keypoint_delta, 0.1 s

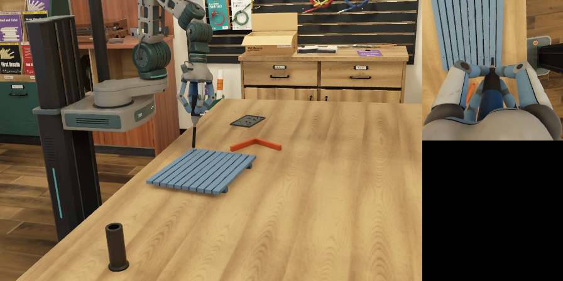R -78 460 1692, -11 97 -22, -35 17 92, 25, tips 0 -22 155, 21 0 155, 0 21 155, -22 0 155. Base. Camera 1400, -2 32 95, 100 5 0

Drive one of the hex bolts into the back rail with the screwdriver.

R499502500496503514506498486t499521489i471495481m494471482r536495476 B500500500
